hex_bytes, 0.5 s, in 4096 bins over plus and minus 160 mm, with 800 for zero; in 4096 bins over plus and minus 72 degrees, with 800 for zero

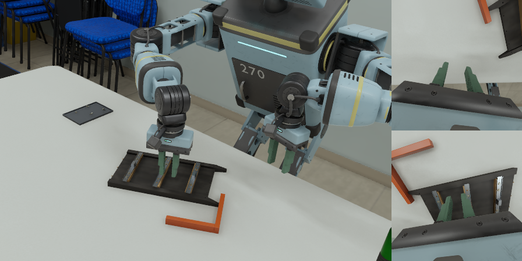R -22 634 877, 0 100 0, -98 0 19, 22. L 262 584 871, 1 100 0, -60 0 80, 40. Base. Camera 1461, 4 50 87, 100 -8 0

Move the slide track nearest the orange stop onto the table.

6A35617D6800800800CC5800800800800800800A2E800800800
